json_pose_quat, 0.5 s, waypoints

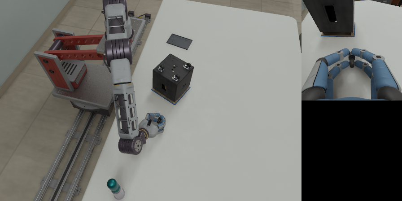R 671 -456 30, 29 83 -47, 95 -33 0, 4, tips 18 -13 143, 18 7 141, -18 15 144, -18 -15 144. Base. Camera 769 -963 1001, -15 52 -84, 96 27 0
{"arm": {"position": [0.671, -0.456, 0.030], "rotation": [0.298, -0.699, -0.498, -0.418], "gripper": 0.004, "thumb": [0.018, -0.013, 0.143], "index": [0.018, 0.007, 0.141], "middle": [-0.018, 0.015, 0.144], "ring": [-0.018, -0.015, 0.144]}, "base": [0.000, 0.000, 0.000]}

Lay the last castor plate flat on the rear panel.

{"arm": {"position": [0.670, -0.454, 0.030], "gripper": 0.026, "thumb": [0.018, -0.021, 0.146], "index": [0.018, 0.021, 0.146], "middle": [-0.018, 0.022, 0.146], "ring": [-0.018, -0.022, 0.147]}}
